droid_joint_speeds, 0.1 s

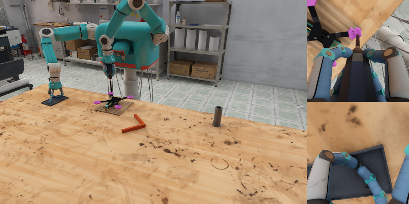R joints 72 64 -99 101 -105 58 129, 445 -344 2, 7 -10 -99, -33 94 -12, 6, tips 0 -10 111, 96 0 109, 0 9 110, -92 0 112. L joints 139 19 -123 115 -45 35 -17, 311 20 183, 0 0 -100, -13 -99 0, 27, tips 0 20 122, 20 0 122, 0 -20 122, -20 0 122. Torso joints 426. Base. Camera 1450 790 635, -83 -34 -44, -38 93 0

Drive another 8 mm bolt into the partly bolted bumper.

[-0.01, -0.02, 0.00, -0.01, -0.01, 0.00, 0.01, 0.94, 0.000, 0.000, 0.000, 0.000, 0.000, 0.000, 0.000, 0.000, 0.000, 0.000, 0.000, 0.000, -0.01, -0.03, 0.00, -0.01, 0.00, -0.01, 0.01, 0.90, 0.000, 0.000, 0.000, 0.000, 0.000, 0.000, 0.000, 0.000, 0.000, 0.000, 0.000, 0.000, 0.000, 0.000, 0.000, 0.00]
